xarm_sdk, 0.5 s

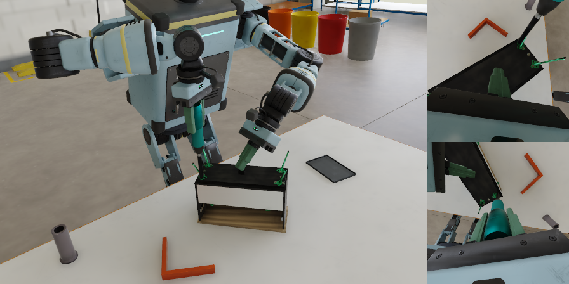R 434 -244 317, -1 -1 -100, 42 -91 0, 36. L 488 -146 177, -7 -67 -74, -99 10 0, 0. Base. Camera 1143 -685 716, -72 50 -48, 60 80 -7
right.set_servo_cartesian([433.7, -244.2, 317.3, 179.8, 0.5, 24.9])
right.set_gripper_position(281)
left.set_servo_cartesian([488.0, -146.2, 176.6, 179.9, -42.2, -95.7])
left.set_gripper_position(0)
base.move(0.0, 0.0, 0.0)

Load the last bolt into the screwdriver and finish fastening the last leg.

right.set_servo_cartesian([433.8, -244.2, 312.1, 179.7, 1.0, 24.9])
right.set_gripper_position(0)
left.set_servo_cartesian([488.3, -145.3, 173.8, 179.7, -41.8, -95.5])
